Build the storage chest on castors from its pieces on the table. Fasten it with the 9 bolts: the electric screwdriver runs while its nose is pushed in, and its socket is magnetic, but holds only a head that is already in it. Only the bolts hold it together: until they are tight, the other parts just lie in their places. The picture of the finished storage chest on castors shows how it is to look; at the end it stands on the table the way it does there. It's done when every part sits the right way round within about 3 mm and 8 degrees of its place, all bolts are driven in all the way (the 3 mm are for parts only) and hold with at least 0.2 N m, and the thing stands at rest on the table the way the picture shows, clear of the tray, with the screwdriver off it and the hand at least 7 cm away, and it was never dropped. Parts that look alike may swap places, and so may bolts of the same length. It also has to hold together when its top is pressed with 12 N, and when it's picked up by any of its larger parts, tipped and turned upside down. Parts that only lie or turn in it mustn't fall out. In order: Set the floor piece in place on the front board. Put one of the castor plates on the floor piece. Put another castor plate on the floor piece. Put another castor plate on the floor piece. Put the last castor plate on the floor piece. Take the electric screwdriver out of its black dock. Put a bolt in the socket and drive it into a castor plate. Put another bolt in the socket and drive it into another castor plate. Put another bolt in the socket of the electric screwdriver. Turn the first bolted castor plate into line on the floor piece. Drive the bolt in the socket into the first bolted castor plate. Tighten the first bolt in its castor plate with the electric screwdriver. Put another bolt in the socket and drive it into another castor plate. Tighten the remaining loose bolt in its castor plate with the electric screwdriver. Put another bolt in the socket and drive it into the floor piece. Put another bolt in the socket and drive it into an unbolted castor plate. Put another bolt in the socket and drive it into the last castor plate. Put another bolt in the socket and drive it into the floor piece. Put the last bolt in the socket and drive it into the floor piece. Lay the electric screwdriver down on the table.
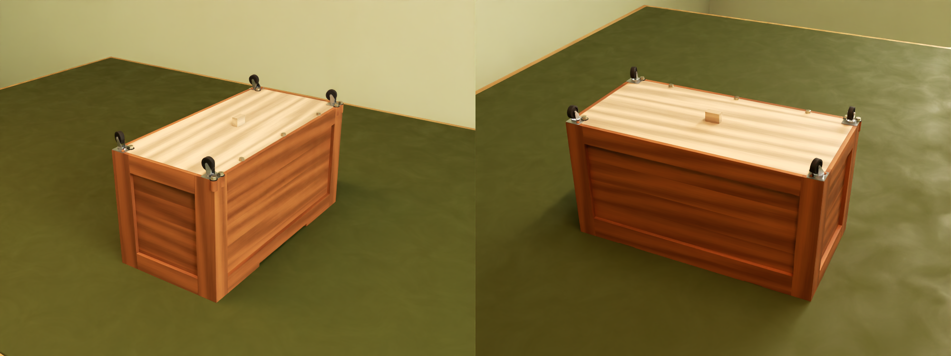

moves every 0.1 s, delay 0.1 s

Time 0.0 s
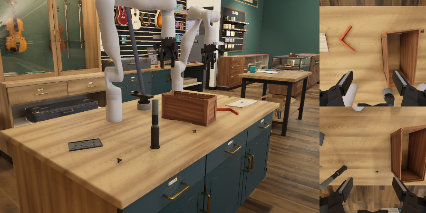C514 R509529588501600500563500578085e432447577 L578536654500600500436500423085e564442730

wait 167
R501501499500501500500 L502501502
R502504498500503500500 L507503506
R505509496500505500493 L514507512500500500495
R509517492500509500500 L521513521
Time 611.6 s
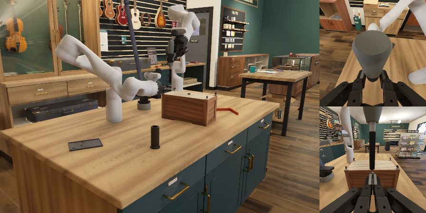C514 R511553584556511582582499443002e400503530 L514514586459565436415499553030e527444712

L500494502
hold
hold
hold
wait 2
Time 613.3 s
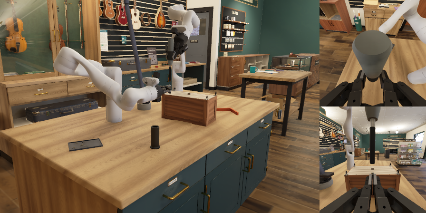C514 R511553585557496582582499443002e398517526 L514513586459565436415499553030e527444713

hold
hold
hold
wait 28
R500500500499500501500
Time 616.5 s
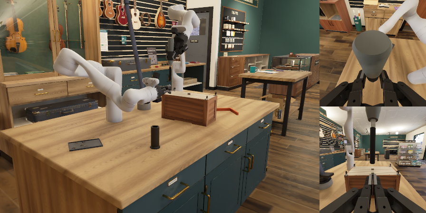C514 R511553585557496582582499443002e398517526 L514513586459565436415499553030e527444713

R500500501498500502500
R500500501495500503500
R501500500493500505500
R501499500493500505500
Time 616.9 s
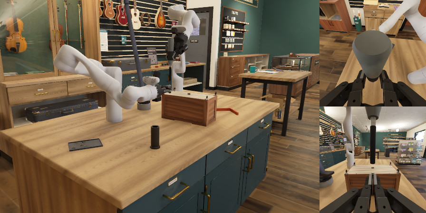C514 R511553585557503582582499443002e399511528 L514513586459565436415499553030e527444713

R501499500495500503500
hold
hold
hold
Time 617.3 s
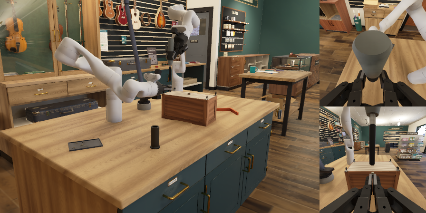C514 R511553585557508582582499443002e399506529 L514513586459565436415499553030e527444713

hold
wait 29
L500503499
L501508499
L501512499
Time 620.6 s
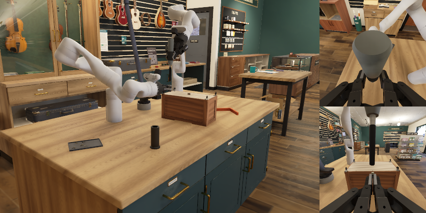C514 R511553585557508582582499443002e399506529 L514514586459565436415499553030e527444712

L501511499
L500508499
R500499500 L501506500
hold
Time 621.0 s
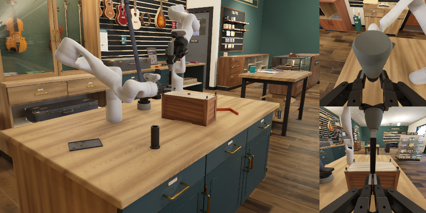C514 R511553585557508582582499443002e399506529 L514518585459564436415499553030e527444711

hold
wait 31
L501501501
hold
L501501501
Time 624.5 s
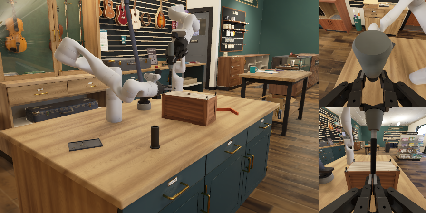C514 R511553585557509582582499443002e399506529 L515518586459564436415499553030e527444711

L500501501
hold
L500501501
hold
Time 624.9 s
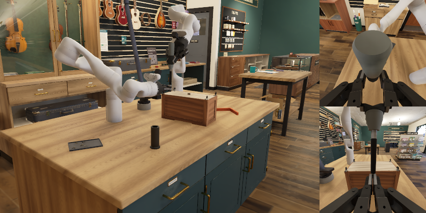C514 R511553585557509582582499443002e400506529 L515518586459564435415499553030e527444711

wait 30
L500501500
L499501500
hold
L498501500
hold
L498500501
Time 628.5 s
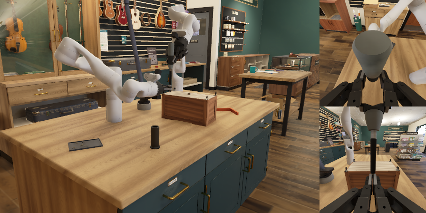C514 R511553585557509582582499443002e399506529 L514518586459564435415499553030e527444711

L499500501
hold
hold
hold
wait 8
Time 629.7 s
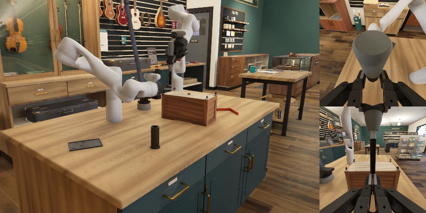C514 R511553585557509582582499443002e399506529 L514518586459564435415500553030e527444712

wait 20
L500502500
L500503500
L500504500
R500499500 L499505500
L499506500
L499507500
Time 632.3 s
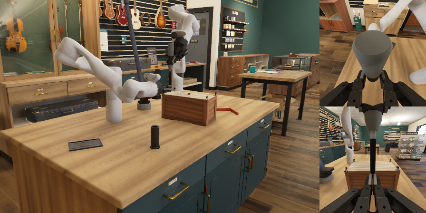C514 R511553585557509582582499443002e399506529 L514519586459564435415500553030e527444712

hold
L499506500
hold
hold
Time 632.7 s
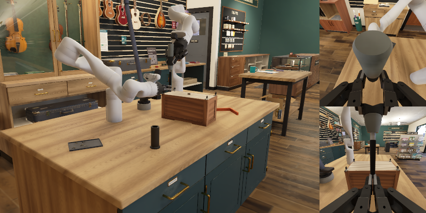C514 R511553585557509582582499443002e399506529 L514520586459564435415500553030e527444711

L500503500
L500501500
L500500501
L500499501
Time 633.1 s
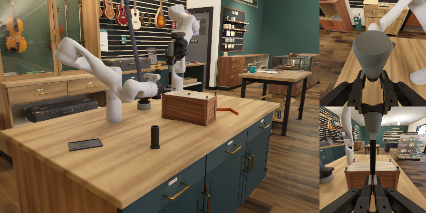C514 R511553585557508582582499443002e399506529 L514519586459564435415500553030e527444711

hold
hold
hold
hold
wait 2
